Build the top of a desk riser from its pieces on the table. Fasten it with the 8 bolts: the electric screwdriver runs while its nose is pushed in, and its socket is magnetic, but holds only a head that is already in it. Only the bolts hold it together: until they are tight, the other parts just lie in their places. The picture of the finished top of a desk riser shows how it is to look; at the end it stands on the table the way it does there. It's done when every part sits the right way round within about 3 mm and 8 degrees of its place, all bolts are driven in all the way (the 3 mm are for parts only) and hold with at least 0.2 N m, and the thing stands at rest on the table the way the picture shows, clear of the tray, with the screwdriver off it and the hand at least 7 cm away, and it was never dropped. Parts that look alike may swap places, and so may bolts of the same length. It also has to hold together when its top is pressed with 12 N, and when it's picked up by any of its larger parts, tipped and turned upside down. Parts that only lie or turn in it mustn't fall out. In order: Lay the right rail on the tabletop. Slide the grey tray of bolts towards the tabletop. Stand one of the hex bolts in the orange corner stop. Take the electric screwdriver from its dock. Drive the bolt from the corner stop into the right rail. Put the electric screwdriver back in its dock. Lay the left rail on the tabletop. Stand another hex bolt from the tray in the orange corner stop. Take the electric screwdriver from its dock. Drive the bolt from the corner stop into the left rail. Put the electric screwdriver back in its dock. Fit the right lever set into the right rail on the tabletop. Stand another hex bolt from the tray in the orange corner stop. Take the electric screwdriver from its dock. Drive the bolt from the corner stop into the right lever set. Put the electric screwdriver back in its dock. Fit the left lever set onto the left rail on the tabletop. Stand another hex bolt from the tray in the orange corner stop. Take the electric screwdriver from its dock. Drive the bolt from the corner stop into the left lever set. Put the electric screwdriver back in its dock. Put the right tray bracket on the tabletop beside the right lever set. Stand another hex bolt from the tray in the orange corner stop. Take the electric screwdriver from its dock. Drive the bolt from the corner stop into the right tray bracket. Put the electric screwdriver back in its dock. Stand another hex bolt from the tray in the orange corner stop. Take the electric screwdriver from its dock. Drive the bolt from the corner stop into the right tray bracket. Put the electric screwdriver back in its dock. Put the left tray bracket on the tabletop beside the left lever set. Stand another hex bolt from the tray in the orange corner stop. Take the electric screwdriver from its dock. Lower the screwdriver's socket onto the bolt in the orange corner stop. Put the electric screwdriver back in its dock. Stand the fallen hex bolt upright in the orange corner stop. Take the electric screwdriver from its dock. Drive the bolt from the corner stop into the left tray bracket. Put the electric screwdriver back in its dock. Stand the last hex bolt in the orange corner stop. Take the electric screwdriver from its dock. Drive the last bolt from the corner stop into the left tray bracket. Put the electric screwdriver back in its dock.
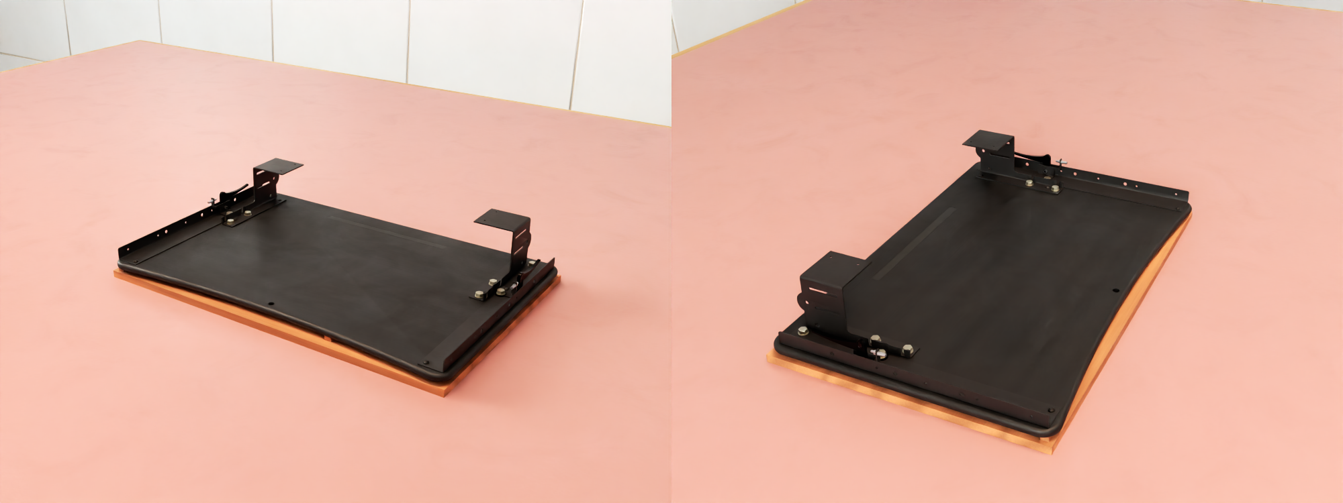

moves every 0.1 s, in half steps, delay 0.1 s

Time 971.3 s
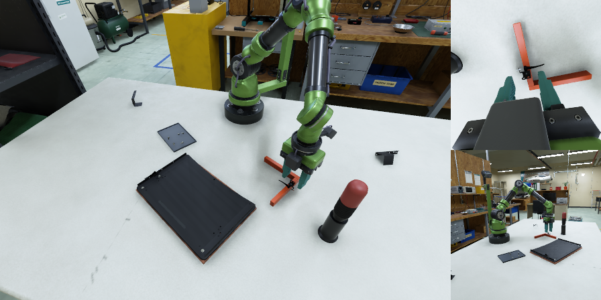C543 R544625348500600502434498576043e552524412

Re479490496
hold
hold
hold
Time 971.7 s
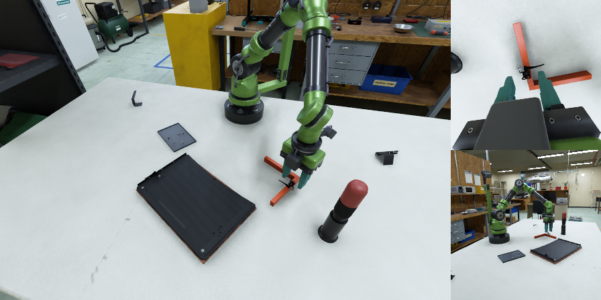C543 R544625348500600502435498576043e549523411

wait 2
R499498502500500500504
R499486502502500497500
R497470501506500490512
R494472499518500478500
R490486497531498465511
